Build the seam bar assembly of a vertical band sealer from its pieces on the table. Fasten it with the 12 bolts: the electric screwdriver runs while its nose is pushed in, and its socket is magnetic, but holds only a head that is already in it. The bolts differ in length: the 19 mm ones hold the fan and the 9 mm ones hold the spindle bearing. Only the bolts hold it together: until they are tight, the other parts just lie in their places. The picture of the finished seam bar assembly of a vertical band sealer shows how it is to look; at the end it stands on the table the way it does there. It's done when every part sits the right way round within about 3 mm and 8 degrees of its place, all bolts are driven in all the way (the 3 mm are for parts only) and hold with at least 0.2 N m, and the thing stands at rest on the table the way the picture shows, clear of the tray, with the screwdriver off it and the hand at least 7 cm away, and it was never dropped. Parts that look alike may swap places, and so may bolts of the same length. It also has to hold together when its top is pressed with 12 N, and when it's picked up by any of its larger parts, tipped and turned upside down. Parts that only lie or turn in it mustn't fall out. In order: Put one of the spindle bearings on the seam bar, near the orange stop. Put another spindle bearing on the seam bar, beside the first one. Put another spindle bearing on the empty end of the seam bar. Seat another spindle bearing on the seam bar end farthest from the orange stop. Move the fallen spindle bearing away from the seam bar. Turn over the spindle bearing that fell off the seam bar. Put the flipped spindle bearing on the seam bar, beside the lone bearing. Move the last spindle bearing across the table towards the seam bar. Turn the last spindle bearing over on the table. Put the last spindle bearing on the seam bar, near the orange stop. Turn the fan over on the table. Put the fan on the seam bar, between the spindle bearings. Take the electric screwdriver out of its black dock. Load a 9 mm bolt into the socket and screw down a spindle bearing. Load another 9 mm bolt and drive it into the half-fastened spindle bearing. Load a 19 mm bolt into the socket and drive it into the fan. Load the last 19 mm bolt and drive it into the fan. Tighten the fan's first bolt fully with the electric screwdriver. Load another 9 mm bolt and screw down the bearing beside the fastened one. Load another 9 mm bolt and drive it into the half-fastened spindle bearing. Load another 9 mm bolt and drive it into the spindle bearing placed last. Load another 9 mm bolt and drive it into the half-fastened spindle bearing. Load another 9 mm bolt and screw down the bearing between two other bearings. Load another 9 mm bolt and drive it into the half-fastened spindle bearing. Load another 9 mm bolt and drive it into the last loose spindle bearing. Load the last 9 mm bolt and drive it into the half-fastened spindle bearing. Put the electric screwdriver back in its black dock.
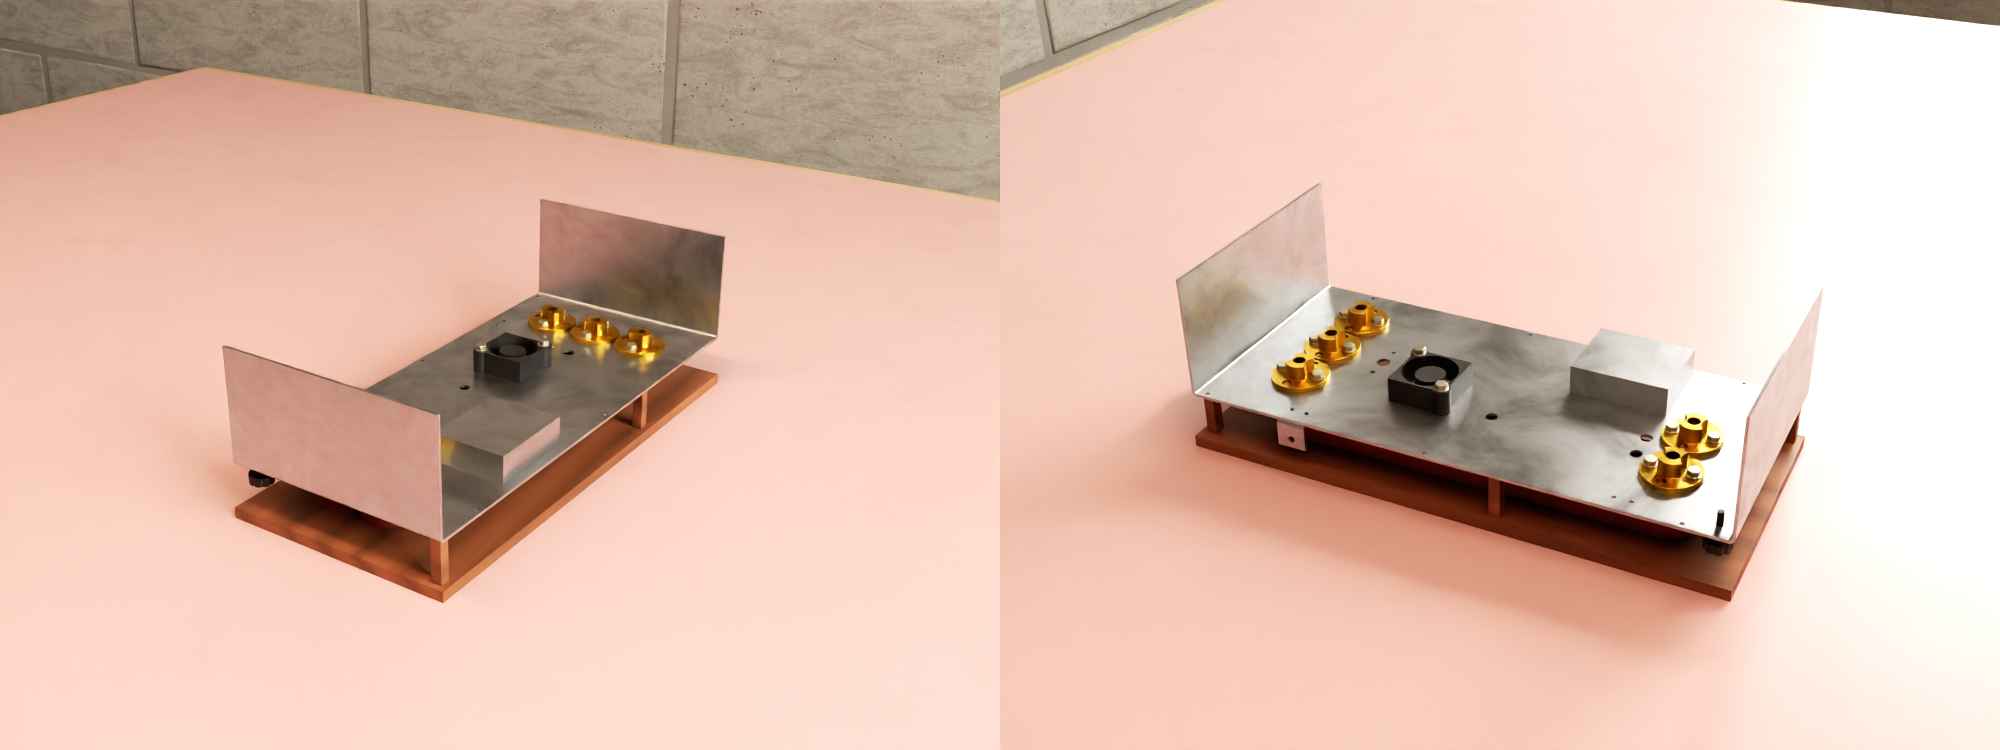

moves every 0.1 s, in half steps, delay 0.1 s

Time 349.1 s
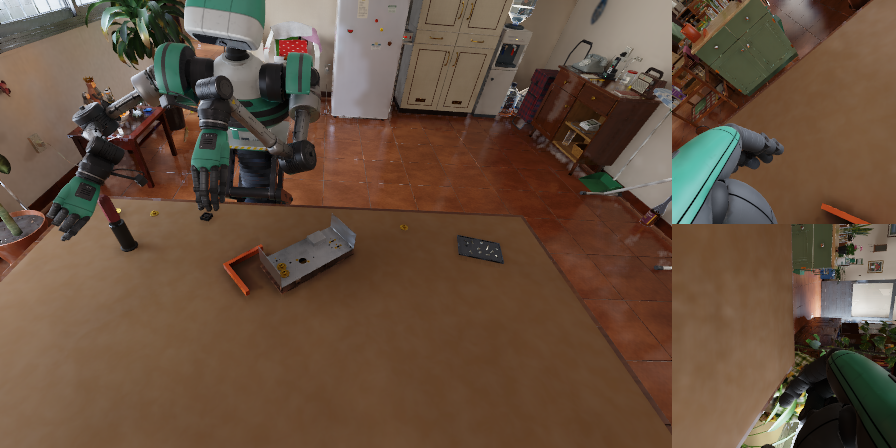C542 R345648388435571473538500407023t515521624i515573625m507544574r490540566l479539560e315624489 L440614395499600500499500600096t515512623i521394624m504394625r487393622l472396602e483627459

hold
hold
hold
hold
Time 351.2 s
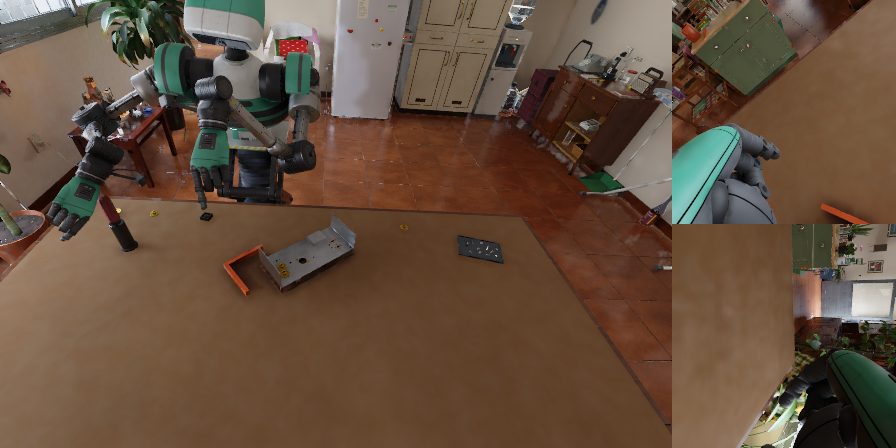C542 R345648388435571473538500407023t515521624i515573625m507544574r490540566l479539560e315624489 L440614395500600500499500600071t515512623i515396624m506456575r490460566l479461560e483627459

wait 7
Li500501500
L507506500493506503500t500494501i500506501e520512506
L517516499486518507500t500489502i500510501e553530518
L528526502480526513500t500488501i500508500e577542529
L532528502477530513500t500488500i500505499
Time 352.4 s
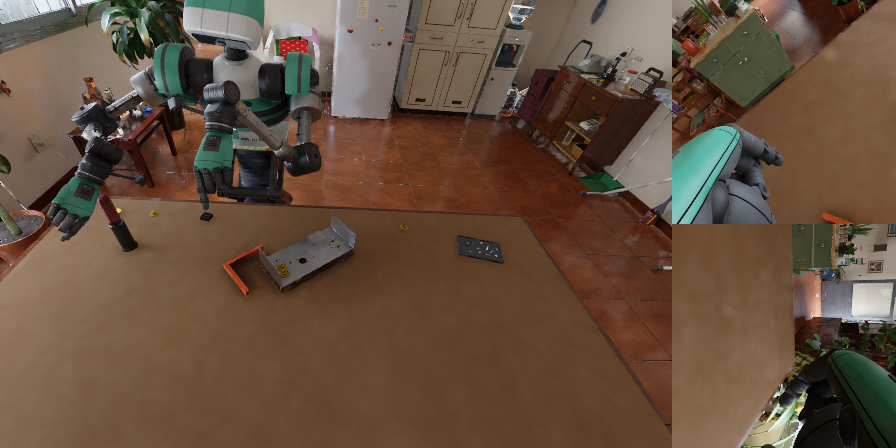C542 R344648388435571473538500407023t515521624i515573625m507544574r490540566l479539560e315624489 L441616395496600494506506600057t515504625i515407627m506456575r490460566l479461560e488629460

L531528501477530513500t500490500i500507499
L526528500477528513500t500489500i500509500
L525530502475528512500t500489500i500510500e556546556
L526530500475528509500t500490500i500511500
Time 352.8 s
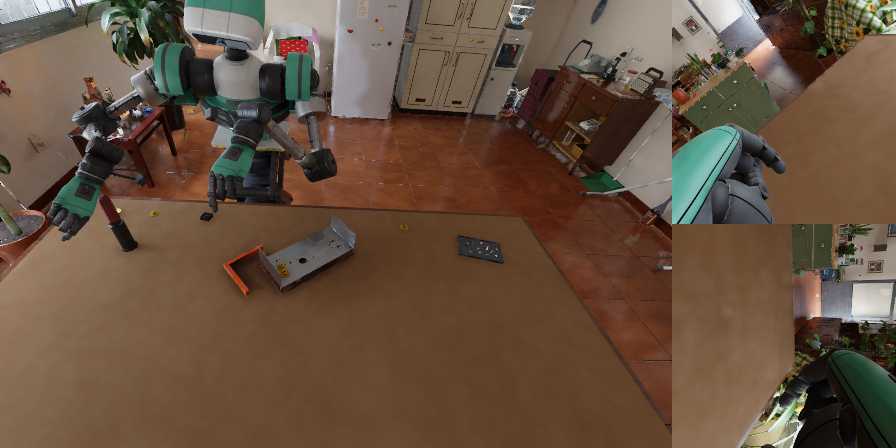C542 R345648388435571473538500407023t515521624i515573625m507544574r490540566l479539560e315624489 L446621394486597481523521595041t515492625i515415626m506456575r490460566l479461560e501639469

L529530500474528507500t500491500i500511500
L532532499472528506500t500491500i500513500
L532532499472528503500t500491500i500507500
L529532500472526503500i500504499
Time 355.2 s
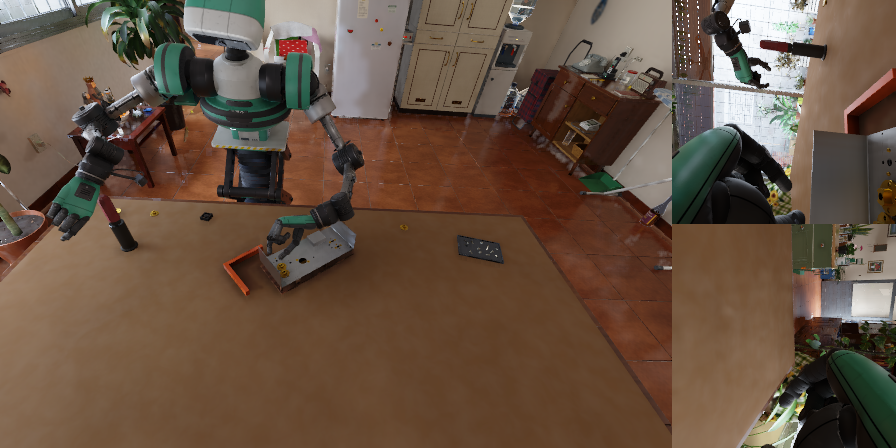C542 R345648388435571473538500407023t515521624i515573625m507544574r490540566l479539560e315624489 L476662390460566436591530473009t515470625i515436625m506456574r490460566l479461559e526646494

L518530495493526471500
L518530495493526471500
L515532496494520477500
L511536498497512486500
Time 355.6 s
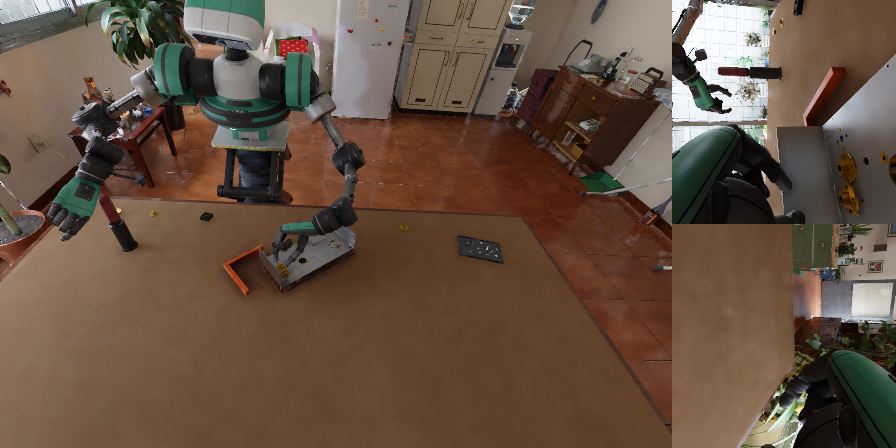C542 R345648388435571473538500407023t515521624i515573625m507544574r490540566l479539560e315624489 L480668389462570439589510455009t515470625i515436625m506456574r490460566l479461559e526642488

L504528501499504494500
hold
L500502500
hold
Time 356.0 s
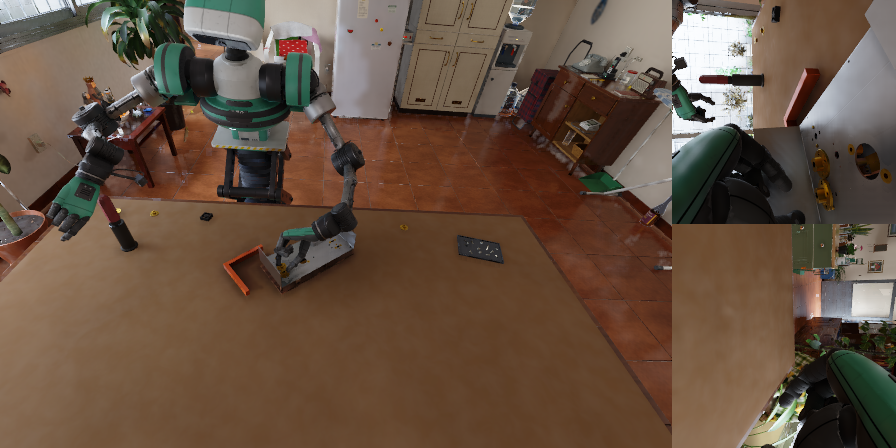C542 R345648388435571473538500407023t515521624i515573625m507544574r490540566l479539560e315624489 L481673389463571440588506452009t515470625i515436625m506456574r490460566l479461559e525642486

L500500500
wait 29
L500502500
L502510501502500497500
L501518503504500493500
L501520503506500492500
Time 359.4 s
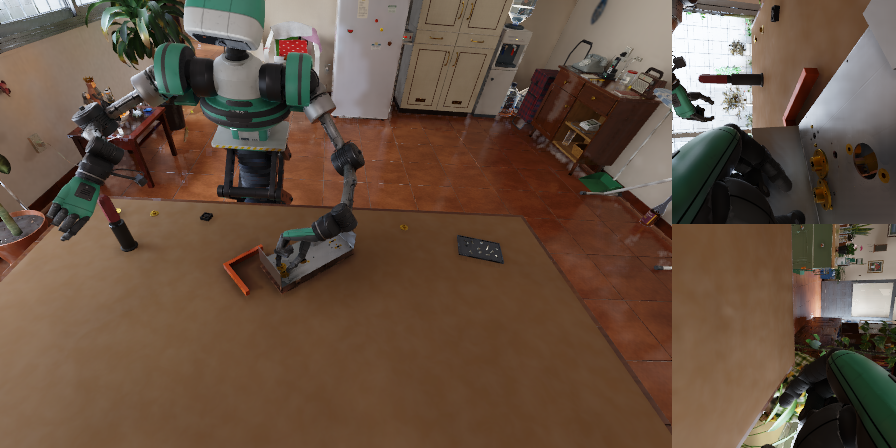C542 R345648388435571473538500407023t515521624i515573625m507544574r490540566l479539560e315624489 L481674389463571440588505452009t515470625i515436625m506456574r490460566l479461559e525642486

L499518502504500493500
L499516502504500493500
L499512502504500493500
L499510502
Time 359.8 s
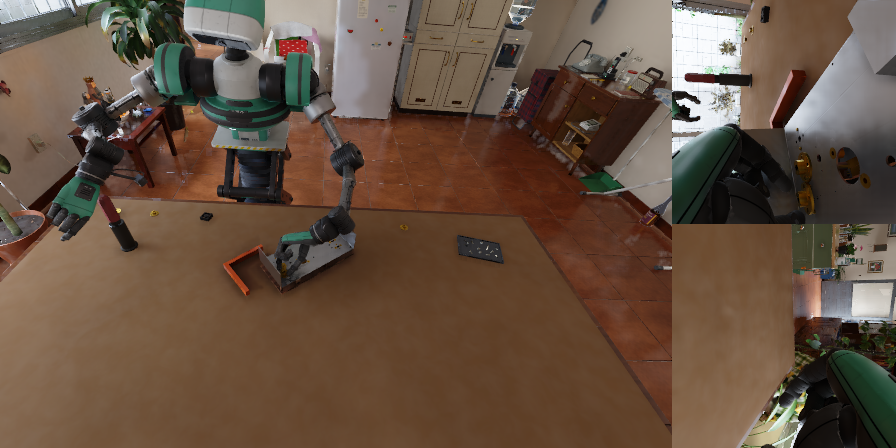C542 R345648388435571473538500407023t515521624i515573625m507544574r490540566l479539560e315624489 L481677390466575443588503452009t515470625i515436625m506456574r490460566l479461559e524642485

L500508500
L500508500
L500506500
hold
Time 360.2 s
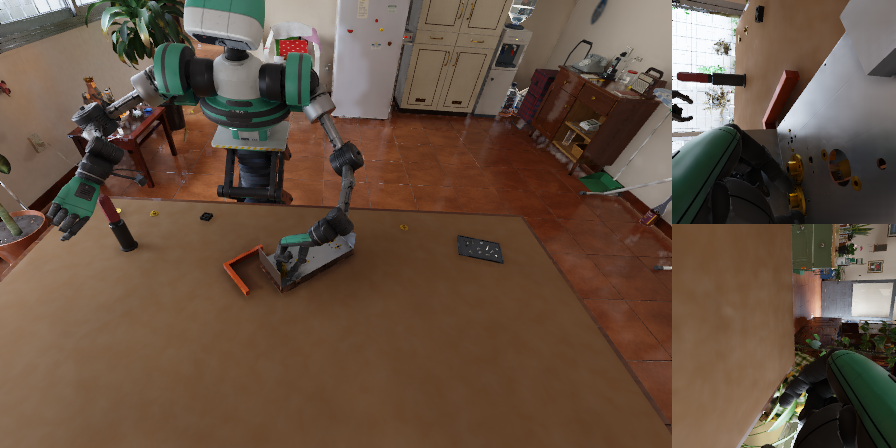C542 R345648388435571473538500407023t515521624i515573625m507544574r490540566l479539560e315624489 L481679390468576444588502453009t514470624i515436625m506456574r490460566l479461559e524642485

L499504502
Lt501494500i500503500
Lt502498500i501504500
Lt502495499i500503499
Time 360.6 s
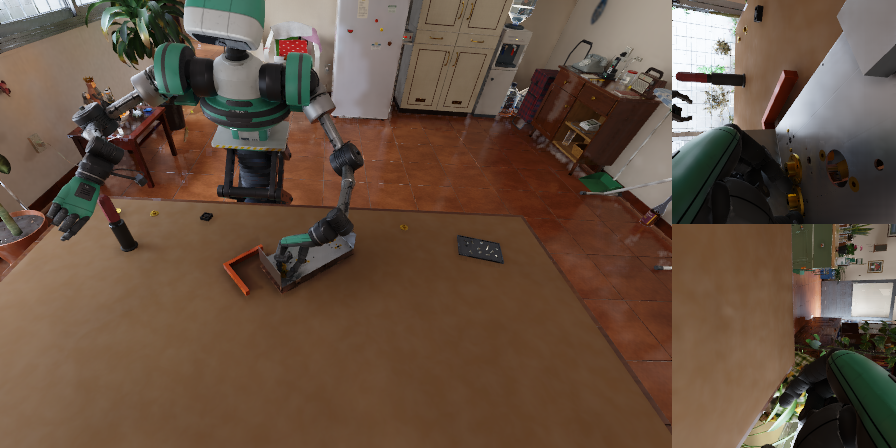C542 R345648388435571473538500407023t515521624i515573625m507544574r490540566l479539560e315624489 L481680390468576444588501453009t513470625i515437625m506456574r490460566l479461559e524642485

Lt503490498i501508498m500500498r500499498l500500499
Lt503488497i501509497m500500497r500500497l500500497
Lt503489497i501509498m500500497l501500497
Lt503488496i502509497m500500497r500500497
Li502510496m500500497r500500497l501499498
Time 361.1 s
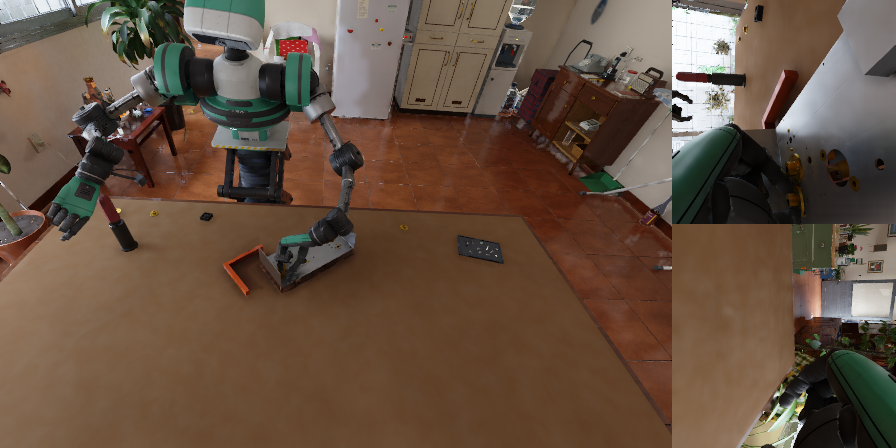C542 R345648388435571473538500407023t515521624i515573625m507544574r490540566l479539560e315624489 L481680390468576443588501453002t513466624i516441625m506456571r491460563l479461557e524642485

Lt503488496i502511496m500500497l500500498
L499504502501500498500t503488497m500500497r500500497l500500498
Lm500500497l500500498
Lm500500497r499499497l500499498
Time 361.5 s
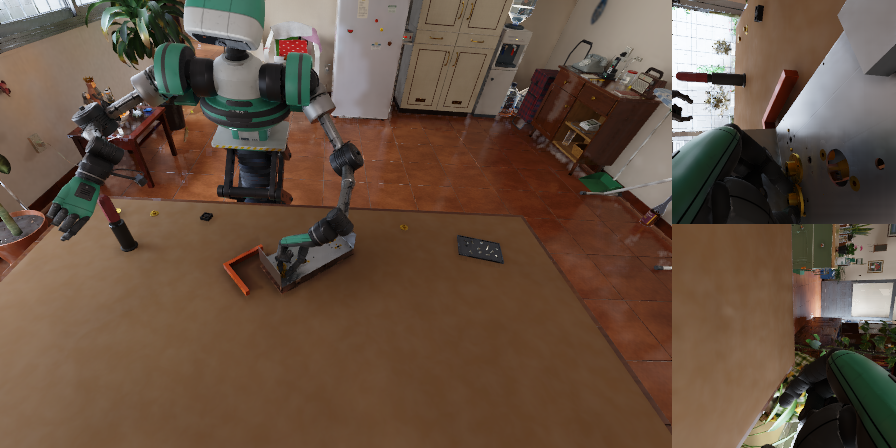C542 R345648388435571473538500407023t515521624i515573625m507544574r490540566l479539560e315624489 L481680390469576443588501453002t513465624i516441625m506456568r491460560l479460554e524642485

Lm500500497l500499498
Lm500500497
Lm500499498r500499499l500499499
Ll500499499
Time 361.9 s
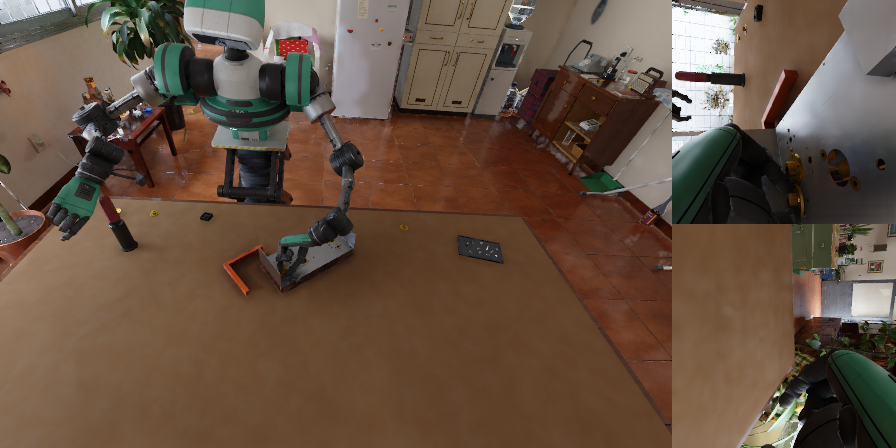C542 R345648388435571473538500407023t515521624i515573625m507544574r490540566l479539560e315624489 L481680390469576443588501453002t513465624i516441625m507456563r490459557l478459552e524642485

Lr500498499
Lt504488496
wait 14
Lt503490497i501509497
L499500502t503492498i501508498
L499496502500500500500t503493498i501506498
L497480508t503494499i501505499
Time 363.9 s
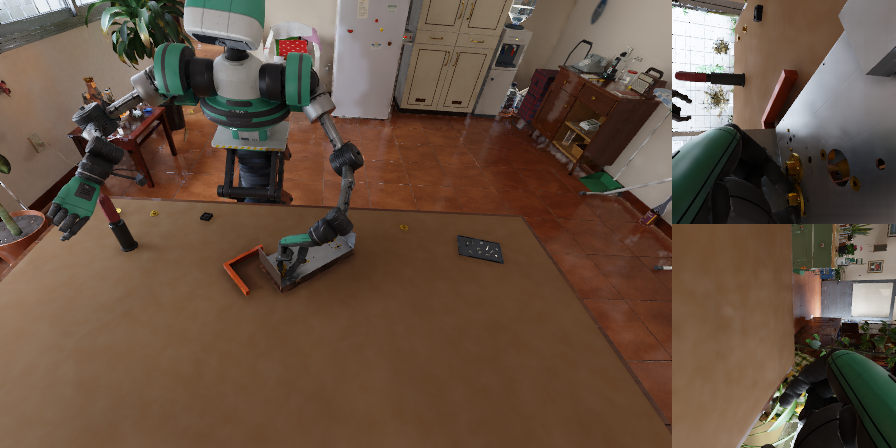C542 R345648388435571473538500407023t515521624i515573625m507544574r490540566l479539560e315624489 L481680390469576444588501453003t513465624i516440625m507455563r490457556l478458551e524642485

L493464514499500502500t503495499i501504499m500500501r500500501l501500501
L482458534496498507500t502495499m500501502l501501501
L471468555492498512500t500498500i500501500m500501503r500500502l500501502
L469488558494498513500t500499500r500501502
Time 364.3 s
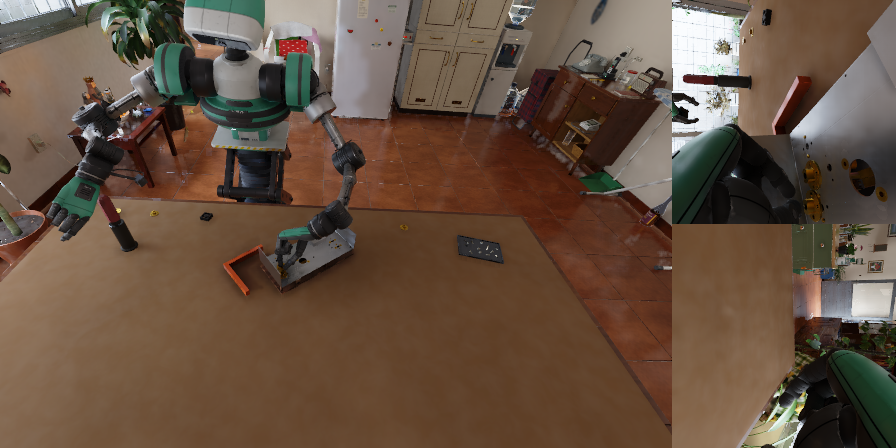C542 R345648388435571473538500407023t515521624i515573625m507544574r490540566l479539560e315624489 L479674393468575442588502453000t516461623i517444624m507455564r490458557l479458552e526642488

L506504487502500497500m500500502
Lt500499500i500501500l501500501
Lr500500501
Lt500499500m500500501
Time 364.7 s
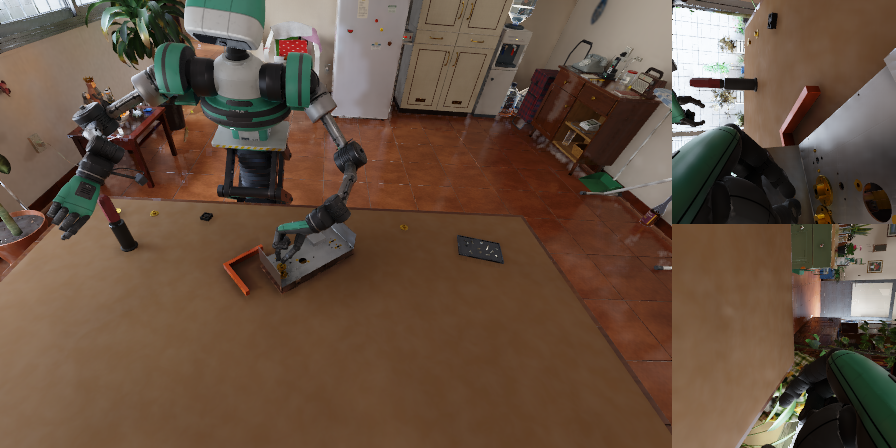C542 R345648388435571473538500407023t515521624i515573625m507544574r490540566l479539560e315624490 L478673394468574441589502454000t516460623i517444624m507456566r490458559l478459553e527643489

Lt500499500i500501500
hold
hold
Lt500499500i500501500
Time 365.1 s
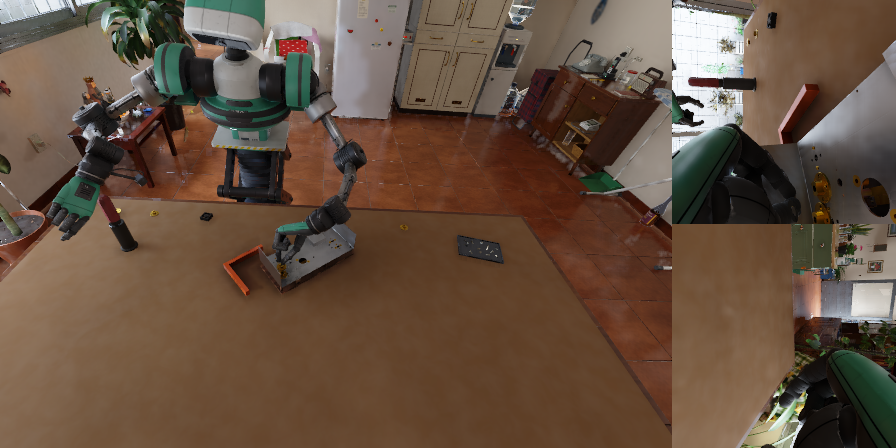C542 R345648388435571473538500407023t515521624i515573625m507544574r490540566l479539560e315624489 L478673394468575442589502454000t516459623i517445624m507456567r490458559l479459554e527643490

Ll500501501
hold
Lt500498500i500501500r500500501
L500498500t500496499i500504499m500500501
L500486500t501486494i502514494
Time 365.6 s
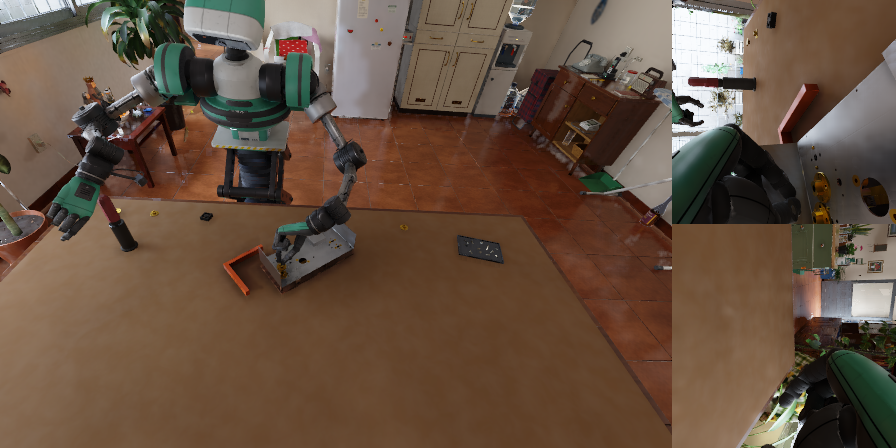C542 R345648388435571473538500407023t515521624i515573625m507544574r490540566l479539560e315624489 L478673394468575442589502454000t516459624i517445625m507456567r490458560l479460555e527643490

L502476501499500502500t502479490i504521490
L502480501497500501500t502486494i503514494m500500501l500500501
L499496502496500502500t501498499i501504499m500500502r500500502l500500502
L499504502494500501500t500512502i498491501m500500505l500500503
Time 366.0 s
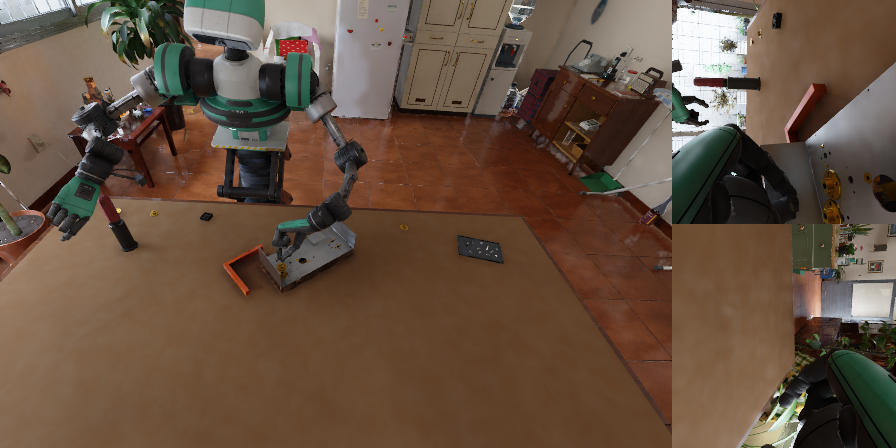C542 R345648388435571473538500407023t515521624i515573625m507544574r490540566l479539560e315624489 L478670394468574441589502454000t515456623i517447624m507456568r490458560l479460555e528642490

L500506500494500501500t499508501i498495501m500500505r500500502
L500506500494500501500t499511501i498491501r500500502l500500502
L500508500494500501500t500512500i499489500r500500502
Lt500514500i499486500
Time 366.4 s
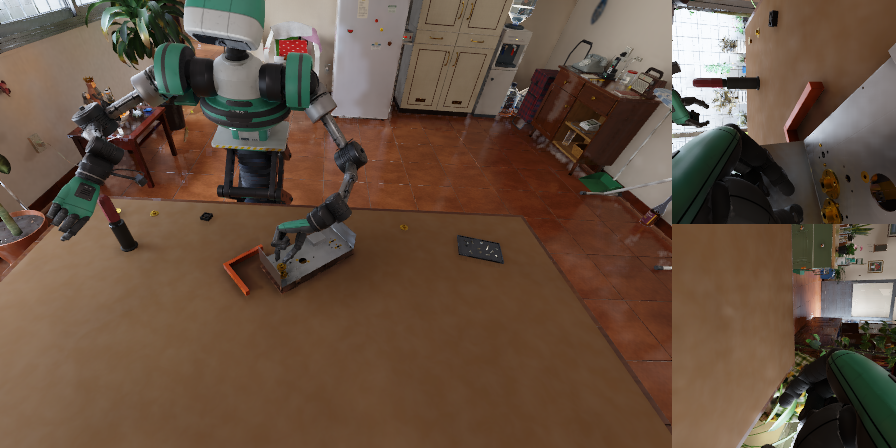C542 R345648388435571473538500407023t515521624i515573625m507544574r490540566l479539560e315624489 L478671394467572439589501454003t515466624i516440625m507456574r490458563l478460558e528643491

Lr500501502l501501501
Lt500505500i500495500
hold
hold
